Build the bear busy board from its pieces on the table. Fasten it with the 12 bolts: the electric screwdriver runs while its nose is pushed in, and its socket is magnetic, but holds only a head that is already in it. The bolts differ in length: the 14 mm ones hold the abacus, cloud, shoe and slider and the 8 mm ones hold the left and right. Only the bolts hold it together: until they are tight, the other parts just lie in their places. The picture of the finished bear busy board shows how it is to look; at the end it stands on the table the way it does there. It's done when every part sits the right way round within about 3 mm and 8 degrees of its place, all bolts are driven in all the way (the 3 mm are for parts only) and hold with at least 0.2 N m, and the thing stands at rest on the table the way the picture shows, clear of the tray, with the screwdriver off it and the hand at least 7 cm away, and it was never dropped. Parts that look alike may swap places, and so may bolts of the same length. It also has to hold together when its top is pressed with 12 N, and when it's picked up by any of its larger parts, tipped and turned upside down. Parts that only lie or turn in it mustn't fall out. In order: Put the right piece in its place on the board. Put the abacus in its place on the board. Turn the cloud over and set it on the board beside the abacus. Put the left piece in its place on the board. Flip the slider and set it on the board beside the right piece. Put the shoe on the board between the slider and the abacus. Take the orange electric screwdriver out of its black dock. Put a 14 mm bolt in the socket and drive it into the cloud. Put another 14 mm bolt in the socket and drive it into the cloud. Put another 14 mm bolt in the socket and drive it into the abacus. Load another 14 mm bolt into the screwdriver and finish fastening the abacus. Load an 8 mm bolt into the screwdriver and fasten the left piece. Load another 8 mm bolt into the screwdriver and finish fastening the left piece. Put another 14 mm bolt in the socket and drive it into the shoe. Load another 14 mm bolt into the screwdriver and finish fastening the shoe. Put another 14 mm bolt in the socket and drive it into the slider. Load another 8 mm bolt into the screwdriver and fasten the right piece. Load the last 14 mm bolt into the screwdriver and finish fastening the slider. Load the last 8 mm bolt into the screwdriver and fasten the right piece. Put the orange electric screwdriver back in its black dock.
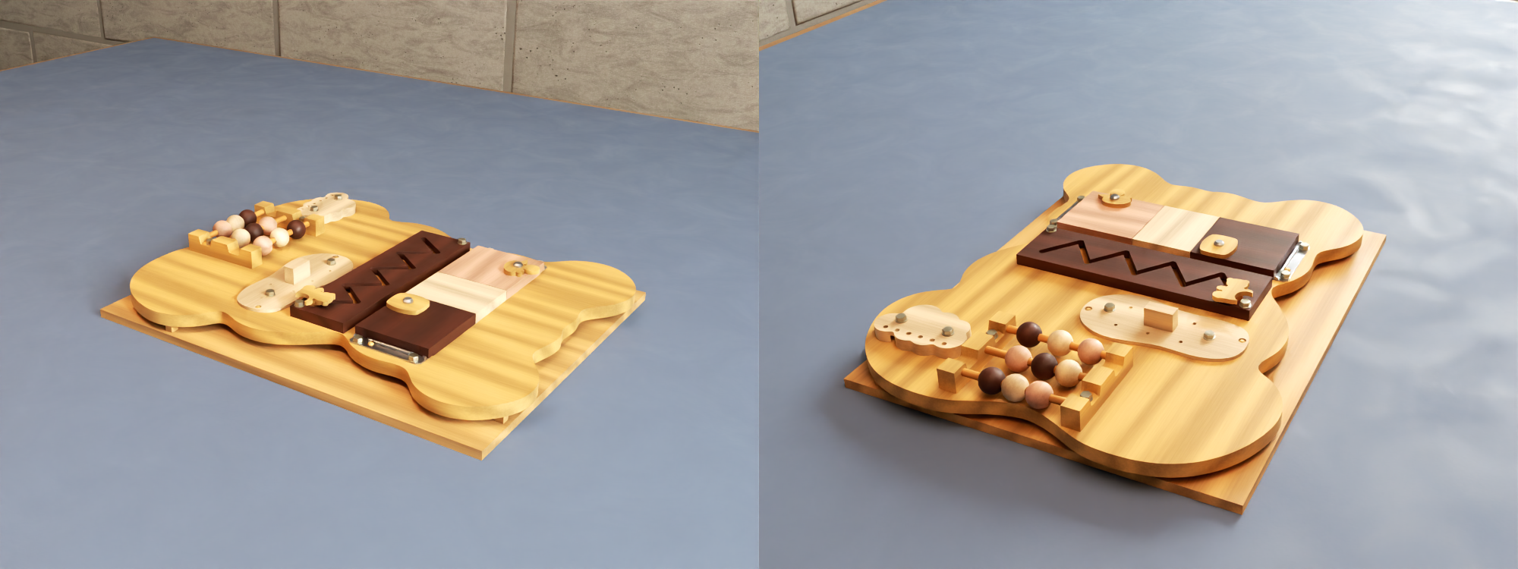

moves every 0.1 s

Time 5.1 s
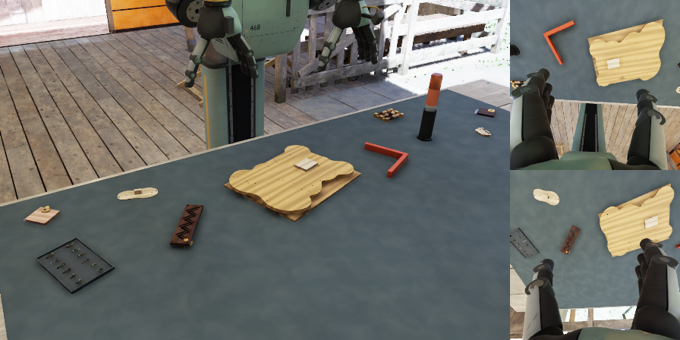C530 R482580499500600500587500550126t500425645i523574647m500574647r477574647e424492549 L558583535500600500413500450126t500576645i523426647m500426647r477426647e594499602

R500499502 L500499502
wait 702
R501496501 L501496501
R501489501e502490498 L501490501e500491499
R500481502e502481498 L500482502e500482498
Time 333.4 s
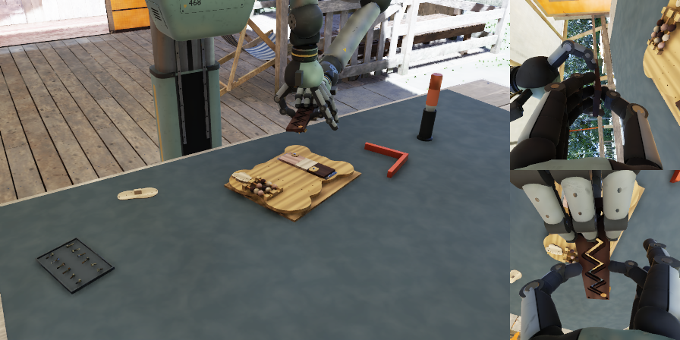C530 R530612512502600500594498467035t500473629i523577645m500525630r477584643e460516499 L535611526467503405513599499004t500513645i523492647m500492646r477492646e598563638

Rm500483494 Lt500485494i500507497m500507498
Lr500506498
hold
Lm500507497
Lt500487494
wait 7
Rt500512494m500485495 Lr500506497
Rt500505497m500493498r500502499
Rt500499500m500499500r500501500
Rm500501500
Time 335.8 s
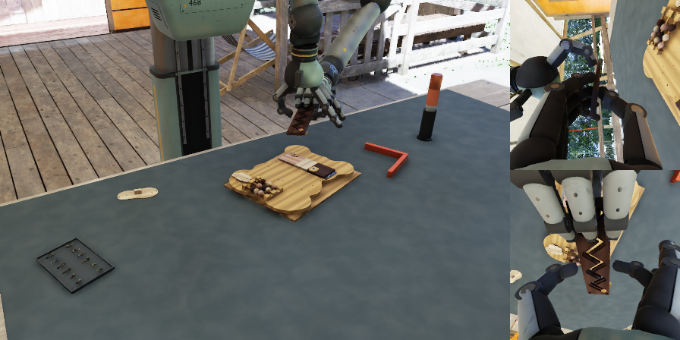C530 R530612512502600500594498467048t500467629i523595635m500532631r477595636e460516499 L535611526467503405513599499002t500511645i523492647m500491647r477491646e598563638

R499496500i500506495r500508494
R499493500i500504497e502492504
R498490500r500504496 L498499501500500499500
R498485499r500503497e501483506 L498499501499500496500
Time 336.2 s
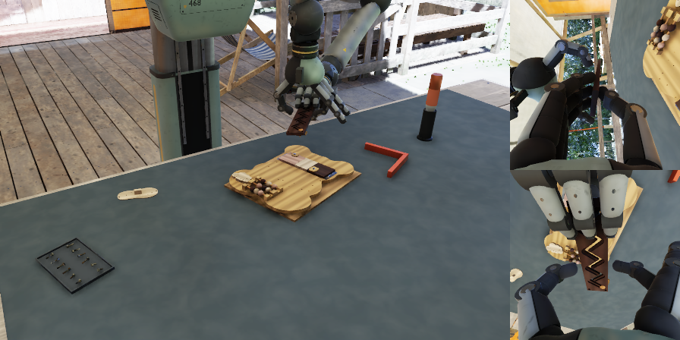C530 R530610512502600500594498467048t500466629i523603629m500532631r477601631e460514500 L535611526467503405513599499002t500511645i523492647m500491647r477491646e598563638

R499481498 L499499500497500491500m500508497
R499478499 L499499500494501483500
R499478500 L498500501492501476500
R496485500499500494500 L498500501490501469500
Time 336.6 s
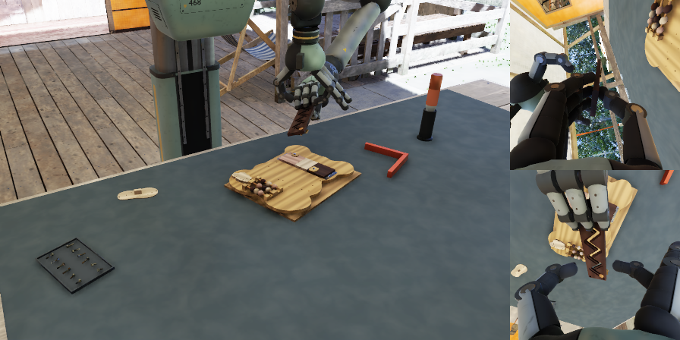C530 R530601512502600500594498467048t500466629i523603629m500532631r477602629e458507501 L535611526467503405536593490002t500511645i523492647m500491647r477491646e598563638

R493493500498500487500 L498500501488501464500
R493498500499500489500 L498499500487501460500
R496499500 L498499500487501458500e501497495
L500499501485502455500
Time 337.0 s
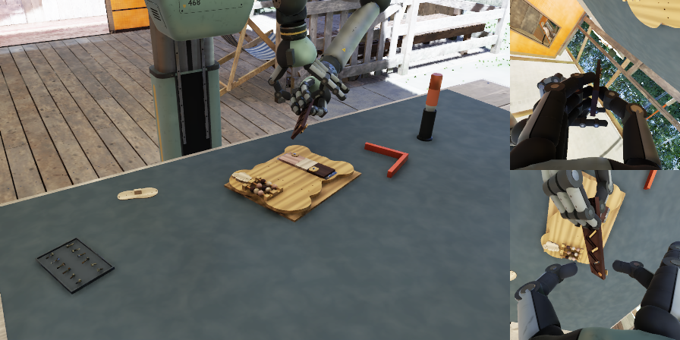C530 R528599511515599498593485467048t500466629i523603629m500532631r477603629e449507496 L534611526468503405581553474002t500511645i523492647m500492647r477491646e598562637

L500499501485502454500
L499499501485501453500
L498498500484501453500
L497498500484502453500
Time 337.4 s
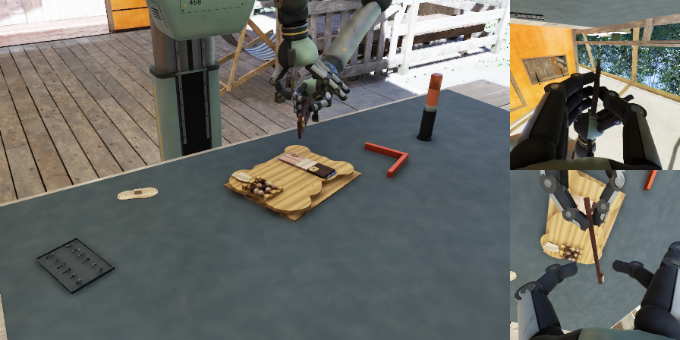C530 R529599512515599498593485467048t500466629i523603629m500532631r477603629e449507496 L535610526468503405593482468002t500511645i523492647m500492647r477491646e599562636

L498499500485502453500
L499500500485501453500
L499500501484501453500
L498500501485501455500
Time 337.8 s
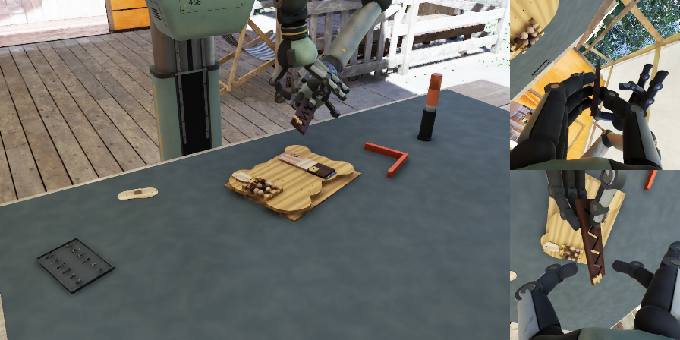C530 R529599511515599498593485467048t500466629i523603629m500532631r477603629e449507496 L535611526468503405556420479002t500511645i523492647m500492647r477491646e599562636

L498499500486501458500
L498499500488501463500
L499499500490501467500e499501503
L499499500492501474500
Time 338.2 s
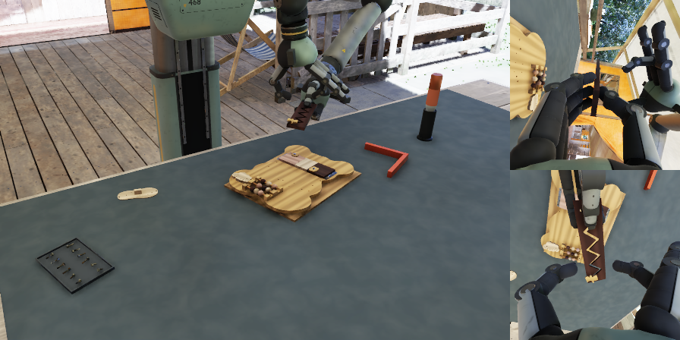C530 R529599511515599498593485467048t500466629i523603629m500532631r477603629e449507496 L534611526468503405503400496002t500511645i523492647m500492647r477491646e598562636

L499499501494501484500
L499499501497501492500
L499500500499500497500
L498499500
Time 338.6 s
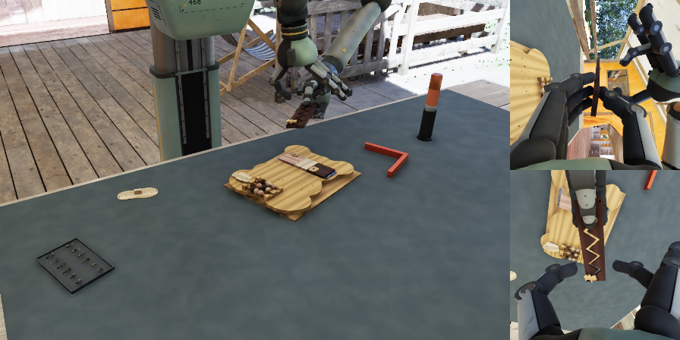C530 R529599511515599498593485467048t500466629i523603629m500532631r477603629e449507496 L535611526468503405487401502002t500511645i523492647m500492647r477491646e598562636

hold
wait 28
Lm500508496
hold
hold
